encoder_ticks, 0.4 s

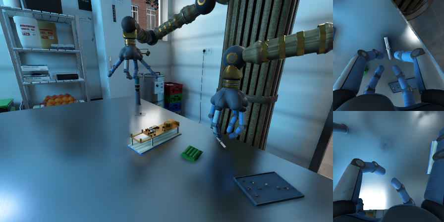R joints 71 67 -98 118 66 -94 5, 560 -335 238, 0 0 -100, 73 68 0, 30, tips 0 -25 163, 146 0 158, 0 24 163, -146 0 158. L joints 65 65 -129 125 46 -77 75, 418 208 72, 0 0 -100, -100 -1 0, 48, tips 0 36 179, 32 0 179, 0 -32 179, -31 0 179. Torso joints 471. Base. Camera 945 519 345, -57 -76 -32, -80 60 1
2861,2813,932,3395,2801,981,2104,30,0,-25,163,146,0,158,0,24,163,-146,0,158,2783,2785,584,3467,2576,1170,2899,48,0,36,179,32,0,179,0,-32,179,-31,0,179,471,0,0,2048

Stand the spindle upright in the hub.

2860,2813,932,3394,2801,981,2104,30,0,-25,163,145,0,158,0,25,163,-145,0,158,2813,2749,580,3447,2553,1159,2974,5,0,15,171,3,0,166,0,-3,165,-3,0,165,472,0,0,2048
